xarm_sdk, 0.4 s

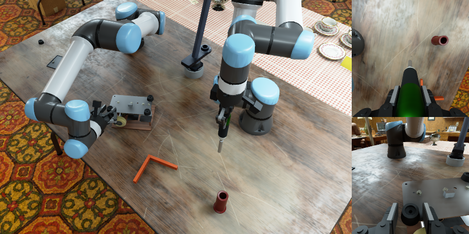R 516 -33 878, -81 -47 -35, -50 87 0, 37. L 381 441 1102, 0 0 -100, 96 27 0, 31. Camera 925 739 1859, -46 -43 -78, -68 73 0
right.set_servo_cartesian([515.9, -32.8, 877.5, -179.6, -69.8, -150.7])
right.set_gripper_position(366)
left.set_servo_cartesian([380.9, 441.2, 1101.6, -179.8, 0.1, 105.5])
left.set_gripper_position(308)

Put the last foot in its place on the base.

right.set_servo_cartesian([513.3, -51.7, 908.0, -179.7, -69.7, -150.6])
left.set_servo_cartesian([380.9, 441.1, 1102.6, -179.9, 0.0, 105.5])
left.set_gripper_position(10)
